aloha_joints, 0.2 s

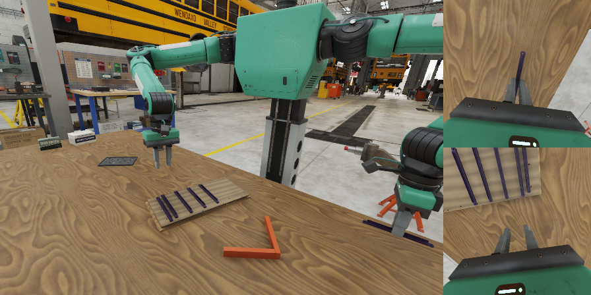R joints 77 40 -108 106 -108 69 -2, 512 -176 864, 0 0 -100, 96 -28 0, 30. L joints 33 90 -79 121 -118 52 -45, 311 475 833, 0 0 -100, -100 -6 0, 8. Torso joints 731. Base. Camera 883 384 1155, -74 -59 -33, -64 77 4
[0.579, 1.574, -1.384, 2.120, -2.067, 0.905, -0.787, 0.08, 1.350, 0.701, -1.881, 1.857, -1.891, 1.196, -0.040, 0.27, 0.731, 0.000, 0.000, 0.000]

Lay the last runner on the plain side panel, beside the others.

[0.585, 1.487, -1.362, 2.179, -2.141, 1.005, -0.691, 0.08, 1.351, 0.700, -1.881, 1.856, -1.891, 1.198, -0.040, 0.27, 0.730, 0.000, 0.000, 0.000]
